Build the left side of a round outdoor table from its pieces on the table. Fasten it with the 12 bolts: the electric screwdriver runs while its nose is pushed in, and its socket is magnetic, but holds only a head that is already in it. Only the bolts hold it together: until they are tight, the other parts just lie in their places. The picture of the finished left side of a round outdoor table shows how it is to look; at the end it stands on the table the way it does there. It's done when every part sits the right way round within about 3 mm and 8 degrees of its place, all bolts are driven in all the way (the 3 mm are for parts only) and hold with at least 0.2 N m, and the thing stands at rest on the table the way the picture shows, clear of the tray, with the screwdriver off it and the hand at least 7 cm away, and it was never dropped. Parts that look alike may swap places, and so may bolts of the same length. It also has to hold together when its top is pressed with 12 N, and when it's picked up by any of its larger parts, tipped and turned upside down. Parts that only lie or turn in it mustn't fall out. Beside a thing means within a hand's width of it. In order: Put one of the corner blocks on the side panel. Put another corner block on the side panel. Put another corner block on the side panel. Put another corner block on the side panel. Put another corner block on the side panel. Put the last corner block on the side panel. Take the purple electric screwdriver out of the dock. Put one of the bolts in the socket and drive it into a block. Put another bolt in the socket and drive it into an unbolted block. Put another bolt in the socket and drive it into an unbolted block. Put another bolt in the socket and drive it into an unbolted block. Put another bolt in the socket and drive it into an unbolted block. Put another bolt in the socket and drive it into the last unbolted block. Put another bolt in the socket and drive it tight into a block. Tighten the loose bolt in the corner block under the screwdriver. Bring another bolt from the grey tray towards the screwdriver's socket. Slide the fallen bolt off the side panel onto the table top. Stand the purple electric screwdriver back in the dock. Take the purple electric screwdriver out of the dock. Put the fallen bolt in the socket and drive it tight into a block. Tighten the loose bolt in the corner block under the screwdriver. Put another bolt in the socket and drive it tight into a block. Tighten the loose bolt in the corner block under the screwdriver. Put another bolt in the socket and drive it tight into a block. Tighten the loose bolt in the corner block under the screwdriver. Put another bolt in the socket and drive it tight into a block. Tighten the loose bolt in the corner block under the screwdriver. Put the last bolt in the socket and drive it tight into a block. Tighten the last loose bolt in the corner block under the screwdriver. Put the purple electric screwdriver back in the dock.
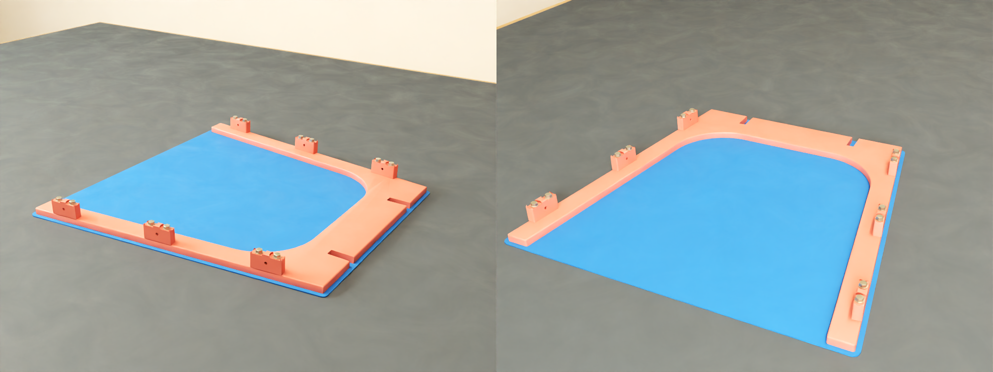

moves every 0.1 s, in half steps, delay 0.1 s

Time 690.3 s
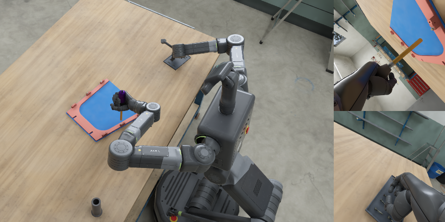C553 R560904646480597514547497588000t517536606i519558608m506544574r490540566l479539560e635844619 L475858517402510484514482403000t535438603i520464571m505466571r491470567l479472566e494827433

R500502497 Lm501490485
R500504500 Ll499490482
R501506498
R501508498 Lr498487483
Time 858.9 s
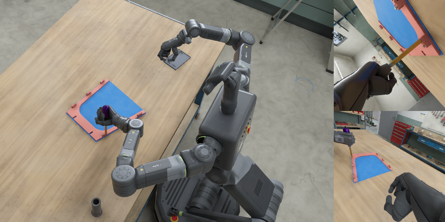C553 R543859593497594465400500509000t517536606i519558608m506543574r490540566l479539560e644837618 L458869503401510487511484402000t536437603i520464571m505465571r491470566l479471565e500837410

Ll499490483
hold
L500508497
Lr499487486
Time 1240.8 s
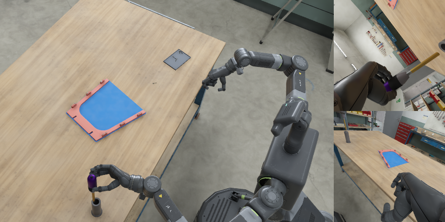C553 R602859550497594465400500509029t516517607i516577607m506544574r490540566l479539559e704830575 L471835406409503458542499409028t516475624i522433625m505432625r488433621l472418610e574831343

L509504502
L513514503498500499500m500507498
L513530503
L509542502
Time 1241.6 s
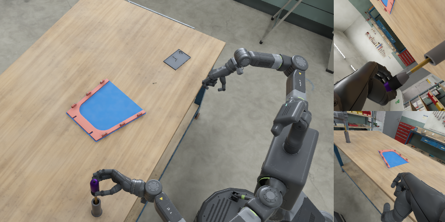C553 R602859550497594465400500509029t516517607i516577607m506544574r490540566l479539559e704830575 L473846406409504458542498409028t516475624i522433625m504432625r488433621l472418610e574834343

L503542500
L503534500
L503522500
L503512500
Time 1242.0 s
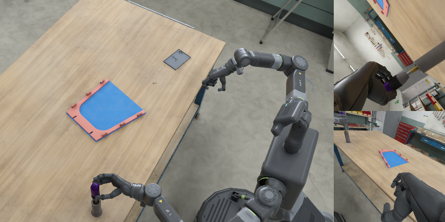C553 R602859550497594465400500509029t516517607i516577607m506544574r490540566l479539559e704830575 L473856406409504458542498409028t516475624i522433625m504432625r488433621l472418610e574838343

L503504500
L503500500
hold
hold
Lt501469489
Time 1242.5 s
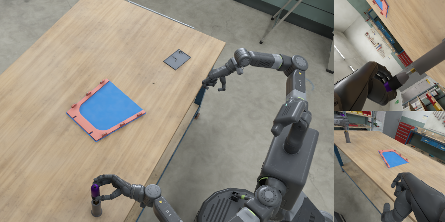C553 R602859550497594465400500509029t516517607i516577607m506544574r490540566l479539559e704830575 L473858406409504458542498409028t516475624i522433625m504432625r488433621l472418610e574839343

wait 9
Lr501505499
hold
hold
L503500500
L503504500
L503508500
L501508498
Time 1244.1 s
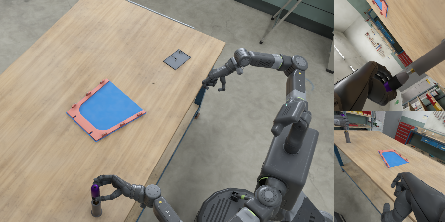C553 R602859550497594465400500509029t516517607i516577607m506544574r490540566l479539559e704830575 L473859406409504458542498409028t516475624i522433625m504432625r488433622l472418610e574839343

L501508498
L501506498499500502500
L501506498
L501508498
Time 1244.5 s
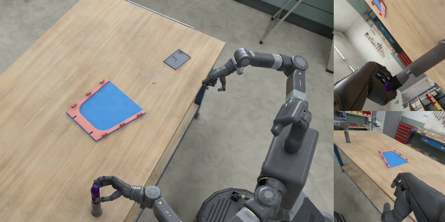C553 R602859550497594465400500509029t516517607i516577607m506544574r490540566l479539559e704830575 L473861406409503458542498409028t516475624i522433625m504432625r488433622l472418610e574840344

L503508500e497496503
L503508500
L503508500
L503510500
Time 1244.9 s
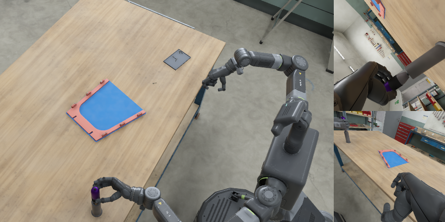C553 R602859550497594465400500509029t516517607i516577607m506544574r490540566l479539559e704830575 L473863406409503458542498409028t516475624i522433625m504432625r488433622l472418610e574840344

L503508500
L503504500
L503502500
L503500500
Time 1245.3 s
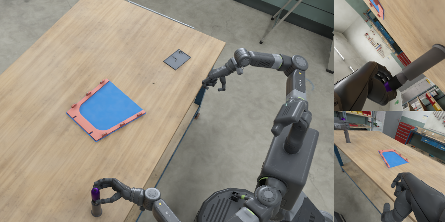C553 R602859550497594465400500509029t516517607i516577607m506544574r490540566l479539559e704830575 L473865406409503458542498409028t516475624i522433625m504432625r488433622l472418610e574841344

L503502500
L503502500
L503502500
L503502500
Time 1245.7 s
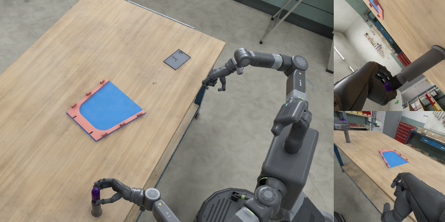C553 R602859550497594465400500509029t516517607i516577607m506544574r490540566l479539559e704830575 L473866406409503458542498409028t516475624i522433625m504432625r488433622l472418610e573841345

L503504500
L501496498
hold
hold
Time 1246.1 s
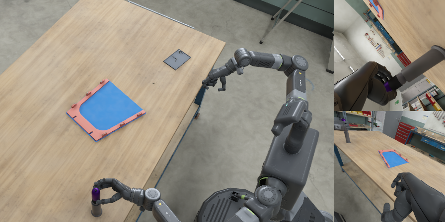C553 R602859550497594465400500509029t516517607i516577607m506544574r490540566l479539559e704830575 L473866406409503458542498409028t516475624i522433625m504432625r488433622l472418610e573841345

L503496500
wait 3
Lt501471490i498520493
Lt500486497i499510498m500503499r500502499
Lt500501500i501500500m500499500r500499500
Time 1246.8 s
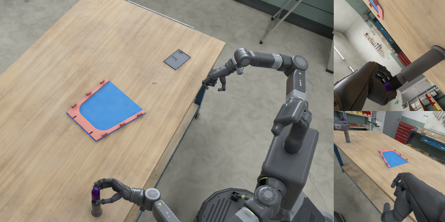C553 R602859550497594465400500509029t516517607i516577607m506544574r490540566l479539559e704830575 L473866406409503458542498409028t516475624i521433625m504432625r488433622l472418610e573841345

Li501499500l500499500
Lt500501500i500498500m500498500r500498500l500498500
L501498498t499501500i500498500m500498500r500497500l500497500
Lt499503500i500497500m500497500r500496500
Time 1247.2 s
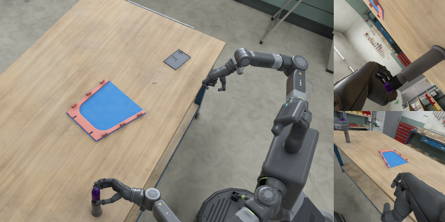C553 R602859550497594465400500509029t516517607i516577607m506544574r490540566l479539559e704830575 L473866406409503458542498409033t516478624i522430626m504431625r488431622l472417610e573841345

Lt499508499i500491499m500491500r500490500l501494499
Lt499513500i500487500m500486501r500488500l501490497
Lt500516500i499483500m500483500r500486500l500486495
Lt500517500i499482500m500482500r500483500l500488495
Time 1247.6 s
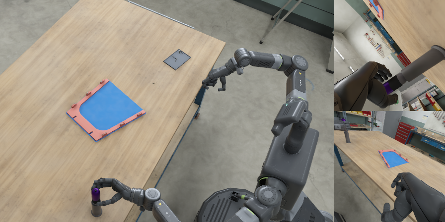C553 R602859550497594465400500509029t516517607i516577607m506544574r490540566l479539559e704830575 L473866406409503458542498409053t515487624i522420625m504419625r488420622l473409608e573841345

Lt500517500i499482500m500482500r500483500l500491496
Lt500517499i500483499m500482500r500481500l500494497
hold
hold
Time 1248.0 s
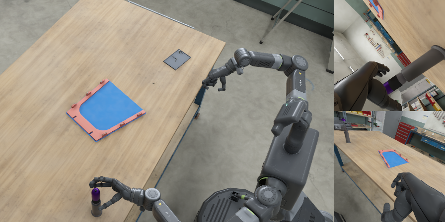C553 R602859550497594465400500509029t516517607i516577607m506544574r490540566l479539559e704830575 L473866406409503458542498409096t515509624i521396625m504397626r488398622l472397603e573841345

Lr500497499
hold
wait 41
L510498503
L522498508
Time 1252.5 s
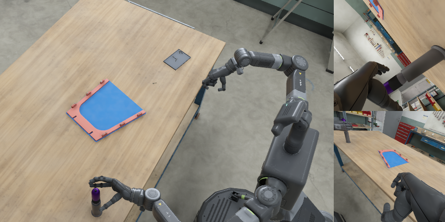C553 R602859550497594465400500509029t516517607i516577607m506544574r490540566l479539559e704830575 L473866406409503458542498409096t515512623i521396625m504394625r488393621l472396602e573841345

L541498516
L558496524
L570496531
L576498534
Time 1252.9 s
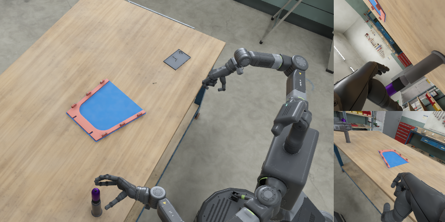C553 R602859550497594465400500509029t516517607i516577607m506544574r490540566l479539559e704830575 L480866409409503458542498409096t515512623i521396625m504394625r488393621l472396602e574841343

L579498533
L577498532
L568498530
L554500523e494500508
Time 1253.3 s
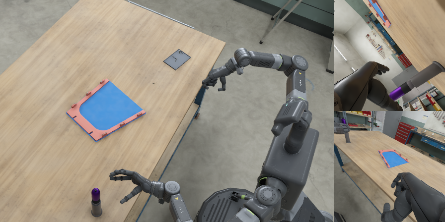C553 R602859550497594465400500509029t516517607i516577607m506544574r490540566l479539559e704830575 L495866416409503458542498409096t515512623i521396625m504393625r488393621l472396602e575843343

L540498517
L527498511
L516498505
L509498502
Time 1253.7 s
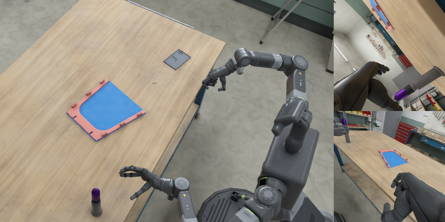C553 R602859550497594465400500509029t516517607i516577607m506544574r490540566l479539559e704830575 L504866420409503458542498409096t515512623i521396625m504393625r488393621l472396602e574843344

hold
L504498501
hold
hold
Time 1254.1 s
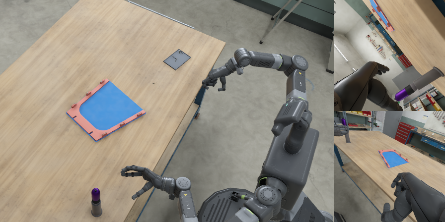C553 R602859550497594465400500509029t516517607i516577607m506544574r490540566l479539559e704830575 L505866420409503458542498409096t515512623i521396625m504393625r488393621l472396602e574843344

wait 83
R504498498 L496500499500498497500
R510498498 L486502499498494496500
R513498497 L471506497498488493500
R510496498 L457510493495482491500
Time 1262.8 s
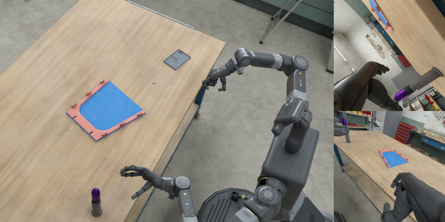C553 R602859550497594465400500509029t516517607i516577607m506544574r490540566l479539559e705830574 L504867420410504456543496410096t515512623i521396625m504393625r488393621l472396602e573843345

R506496499 L448514491494480488500
L441516490494478488500
R503498500 L447514493496480489500
L459510493495484491500
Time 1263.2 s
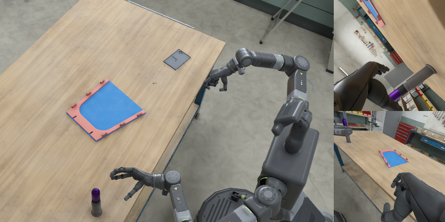C553 R603859550497594465400500509029t516517607i516577607m506544574r490540566l479539559e706830574 L494870419417509445555490417096t515512623i521396625m504393625r488393621l472396602e569844352

L474506494497488495500
L485504496498492496500
L491502498
L497502497
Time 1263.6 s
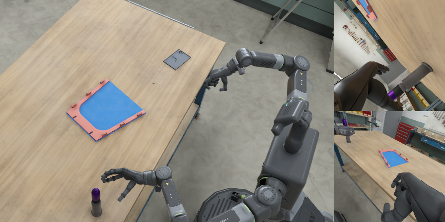C553 R604859550497594465400500509029t516517607i516577607m506544574r490540566l479539559e706830574 L488872417423511437562485423096t515512623i521396625m504393625r488393621l472396602e566845358

L500500497500498500500
hold
L500498500500500500500
hold
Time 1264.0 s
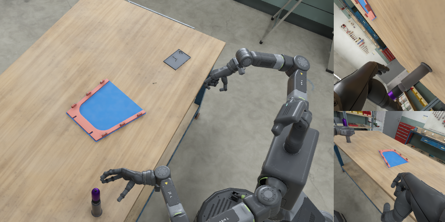C553 R604859550497594465400500509029t516517607i516577607m506544574r490540566l479539559e706830574 L487873417424511436562484424096t515512623i521396625m504393625r488393621l472396602e566845358

hold
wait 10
L498498493
L489498486
L475498474e502490491
